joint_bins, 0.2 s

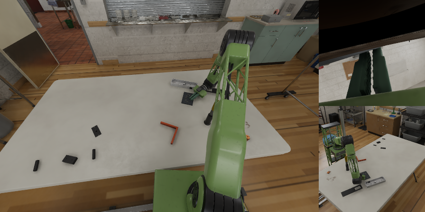R joints 15 60 95 36 85 16, 764 -41 11, -52 75 -42, -82 -57 0, 6. Torso joints 587. Base. Head 2 48. Camera 18 197 747, 67 2 -74, 3 -100 0

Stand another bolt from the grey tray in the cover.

128 124 129 127 128 129 1 128 128 128 128 128 128
